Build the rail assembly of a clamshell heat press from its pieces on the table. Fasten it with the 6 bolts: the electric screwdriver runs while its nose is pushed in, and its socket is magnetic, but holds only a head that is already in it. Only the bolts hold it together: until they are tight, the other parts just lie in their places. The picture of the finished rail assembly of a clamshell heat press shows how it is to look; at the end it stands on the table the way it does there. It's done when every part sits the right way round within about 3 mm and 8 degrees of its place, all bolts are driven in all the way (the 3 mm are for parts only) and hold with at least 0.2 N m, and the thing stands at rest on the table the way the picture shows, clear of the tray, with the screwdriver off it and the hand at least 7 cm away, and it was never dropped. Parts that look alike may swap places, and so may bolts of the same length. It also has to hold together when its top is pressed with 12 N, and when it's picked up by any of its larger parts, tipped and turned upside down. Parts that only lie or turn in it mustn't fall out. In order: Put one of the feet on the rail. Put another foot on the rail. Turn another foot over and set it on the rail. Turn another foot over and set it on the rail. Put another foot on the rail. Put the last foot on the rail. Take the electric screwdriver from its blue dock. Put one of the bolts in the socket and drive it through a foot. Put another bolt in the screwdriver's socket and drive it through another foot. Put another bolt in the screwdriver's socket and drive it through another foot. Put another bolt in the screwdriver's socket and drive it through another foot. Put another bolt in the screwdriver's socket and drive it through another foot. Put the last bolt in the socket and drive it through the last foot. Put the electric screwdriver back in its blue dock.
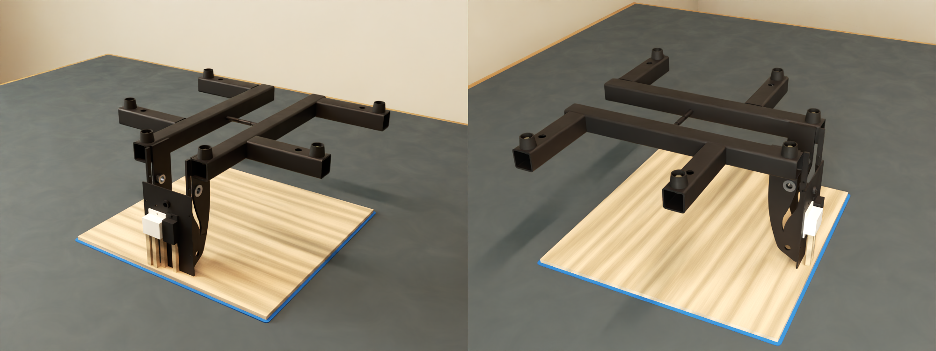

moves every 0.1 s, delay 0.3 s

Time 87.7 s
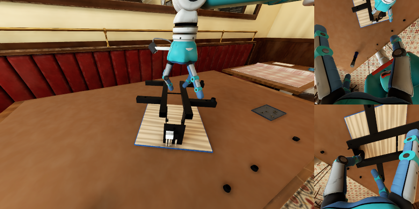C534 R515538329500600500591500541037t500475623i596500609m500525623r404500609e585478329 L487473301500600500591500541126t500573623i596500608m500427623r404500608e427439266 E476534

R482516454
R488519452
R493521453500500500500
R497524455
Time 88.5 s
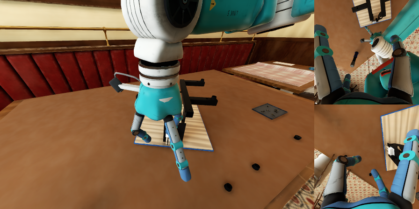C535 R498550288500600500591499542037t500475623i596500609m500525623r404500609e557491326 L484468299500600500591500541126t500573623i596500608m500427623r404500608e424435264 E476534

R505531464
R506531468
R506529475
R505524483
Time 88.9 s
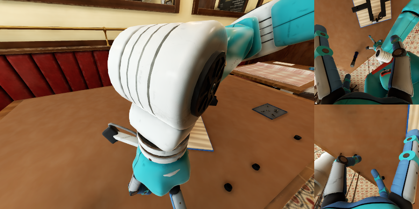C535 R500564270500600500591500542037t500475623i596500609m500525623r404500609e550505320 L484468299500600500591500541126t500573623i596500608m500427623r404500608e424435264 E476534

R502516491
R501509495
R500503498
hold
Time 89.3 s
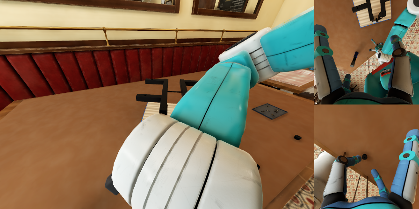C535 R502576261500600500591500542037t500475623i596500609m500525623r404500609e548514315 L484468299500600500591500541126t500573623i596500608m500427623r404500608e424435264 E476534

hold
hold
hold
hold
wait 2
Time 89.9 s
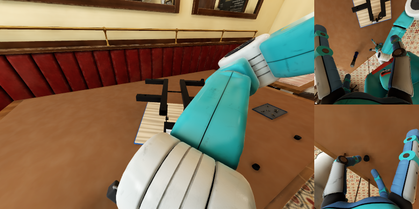C535 R502578260500600500591500542037t500475623i596500609m500525623r404500609e548515314 L484468299500600500591500541126t500573623i596500608m500427623r404500608e424435264 E476534

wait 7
R501502499
R502508499
R501513498
R501517498
R501516498
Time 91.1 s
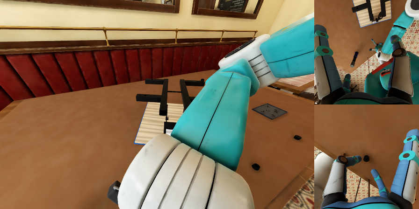C535 R502580260500600500591500542037t500475623i596500609m500525623r404500609e549515314 L484468299500600500591500541126t500573623i596500608m500427623r404500608e424435264 E476534

R500511499
R500505500
R500501500
hold
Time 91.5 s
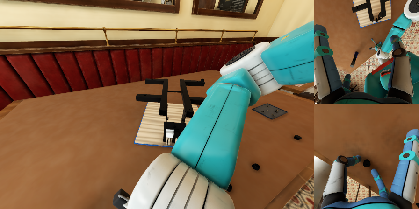C535 R502587259500600500591500542037t500475623i596500609m500525623r404500609e550518312 L484468299500600500591500541126t500573623i596500608m500427623r404500608e424435264 E476534

hold
Rt500504500m500496500
hold
Rt500504500m500496500
Rt500504500m500496500
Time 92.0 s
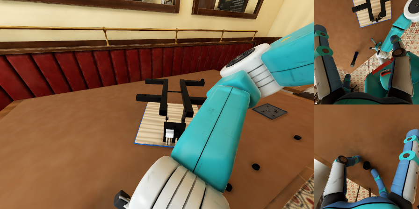C535 R502587260500600500591500542035t500476623i596500609m500524623r404500609e550519311 L484468299500600500591500541126t500573623i596500608m500427623r404500608e424435264 E476534

Rt500504500m500496500
Rt500504500m500496500
Rt500504500m500495500
Rt500504500m500495500
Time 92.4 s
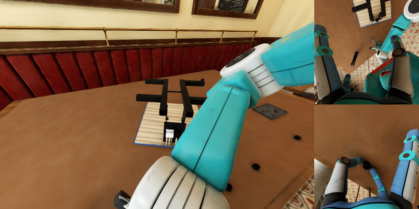C535 R502587260500600500591500542025t500481623i596500609m500520623r404500609e550519311 L484468299500600500591500541126t500573623i596500608m500427623r404500608e424435264 E476534

Rt500504500m500495500
Rt500504500m500495500
Rt500505500m500495500
Rt500502499m500496498
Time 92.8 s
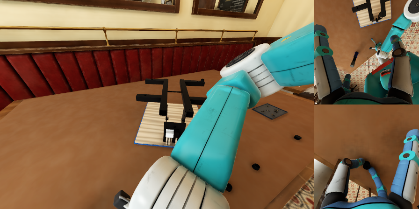C535 R502587260500600500591500542016t500486623i596500609m500515623r404500609e550519311 L484468299500600500591500541126t500573623i596500608m500427623r404500608e424435264 E476534

Rt500505497i496500504m500492495r504500504
Ri495500504r505500504
Rt500507497i495500504m500491496r505500504
Ri495500504r505500504
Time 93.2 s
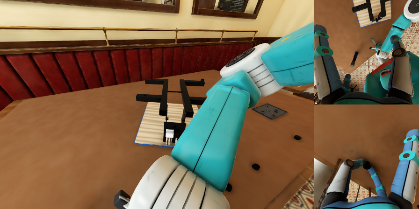C535 R502587260500600500591500542013t500487623i596500609m500513623r404500609e550519312 L484468299500600500591500541126t500573623i596500608m500427623r404500608e424435264 E476534

Ri495500504r505500504
Ri494500504r506500504
Ri496500503r504500503
hold
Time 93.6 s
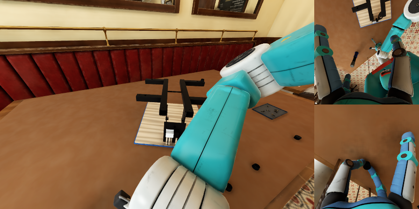C535 R502587260500600500591500542012t500487623i590500614m500513623r410500614e550519311 L484468299500600500591500541126t500573623i596500608m500427623r404500608e424435264 E476534

Ri497500501r503500501
Ri499500500r501500500
Ri499500500r501500500
Ri497500501r503500501
Ri497500502r503500502
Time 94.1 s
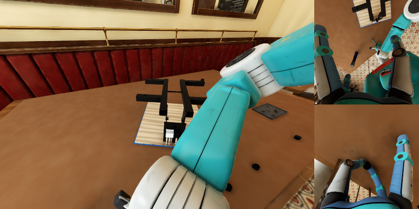C535 R502587260500600500591500542012t500487623i584500618m500513623r416500618e550519311 L484468299500600500591500541126t500573623i596500608m500427623r404500608e424435264 E476534

hold
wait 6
R500494499 L498495498501499499500
R500487500 L494491496501499497500t500498500m500502500e489492495
R498476506498498504500 L483492491503496492500t500490500m500510500
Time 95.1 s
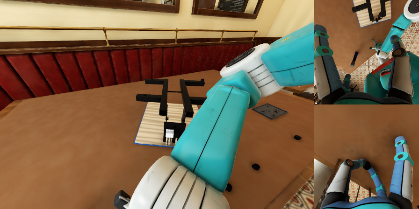C535 R502587260500600500591500542012t500487623i581500619m500513623r419500619e550519311 L484468299500600500591500541126t500573623i596500608m500427623r404500608e424435264 E476534

R494466514496495510500 L470498485506492485500t500488500m500512500
R491459520494491517500 L462512481508488476500t500489500m500511500
R489455524492488524500 L460524480508485469500t500492500m500511500
R490455525492486528500 L465532481507484466500t500494500m500511500
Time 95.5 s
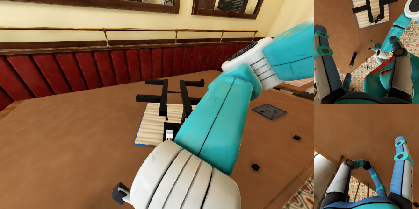C535 R501579262493600497589508545012t500487623i581500619m500513623r419500619e553513316 L477467296512599506587486547115t500564624i596500608m500436624r404500608e409436260 E476534

R491458524493485531500 L473537483506484464500t500495500m500511500e432563442
R492461523494486532500e556465503 L479539485504486464500t500495500m500511500
R492464521495488531500 L482539488502489465500t500494500m500511500
R490465521496489532500 L485539490502491466500t500493500m500511500e475552438
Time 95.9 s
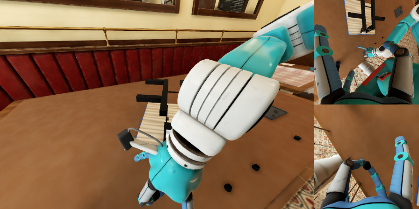C535 R496560273457588481568545558012t500488623i581500619m500513623r419500619e576498324 L463480288554580525556443560093t500555624i596500608m500448623r404500608e375460239 E476534

R489467521498490533500 L488541492501493467500t500492500m500512500e485543443
R488465522499492533500 L490541494500494467500t500492500m500512500e496549452
R487462523500493534500 L493541496499495470500t500492500m500512500
R485459522500494536500 L497540497499496474500t500489500m500511500e521573468
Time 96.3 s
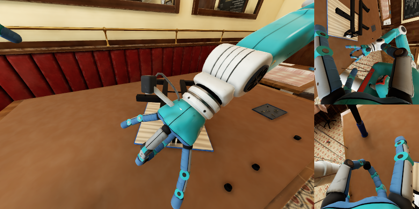C535 R491544282426558466528572563012t500488623i581500619m500513623r419500619e592484324 L457497284582543536512424563073t500548624i596500608m500461624r404500608e363483213 E476534

R484459517500496533500 L504532499499498479500t500488500m500506500
R483462510500498528500 L512523502500499484500t500487500m500505500
R479470504501499519500 L514513504500499490500t500497499m500504499
R476480499500500509500 L512506504500500495500t500491497i498500502m500516494r502500502
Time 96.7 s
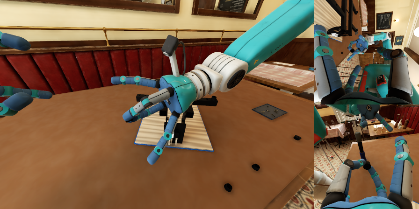C535 R484527291410517459485575564012t500488623i581500619m500513623r419500619e590476325 L456513283591509541478427564049t500536624i596500608m500473624r404500608e371511199 E476534

R479488496500500503500 L507501503t500483492i496500504m500526486r504500504
R486494495 Lt500480492i495500504m500527485r505500504
R493496496 L501498499500500501500t500488495i495500504m500514492r505500504
Lt500509506i503500497m500480510r497500497
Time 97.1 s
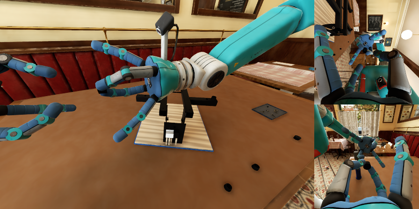C535 R474518292409500458471571564012t500488623i581500619m500513623r419500619e584481326 L460517285591499541470429564023t500523621i595500609m500486619r405500610e377521200 E476534

Li505500496r495500496
Lm500478510
R500498499
hold
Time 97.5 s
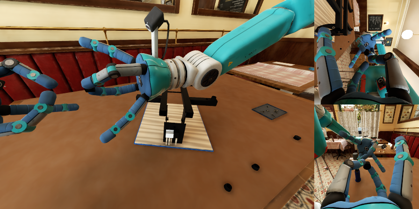C535 R472517291409500459471571564012t500488623i581500619m500513623r419500619e583482327 L460517285591500541471429564021t500520622i594500610m500486620r406500610e377520200 E476534

hold
hold
hold
hold
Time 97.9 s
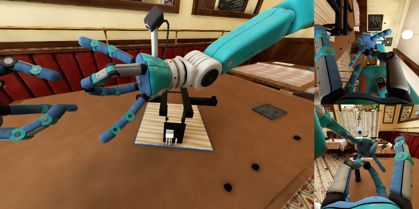C535 R472517291409500459471571564012t500488623i581500619m500513623r419500619e583483327 L460517285591500541471429564035t500524623i596500608m500476623r404500608e376520200 E476534

L503498501
L509498504
L514498506
L516498507
L515498507
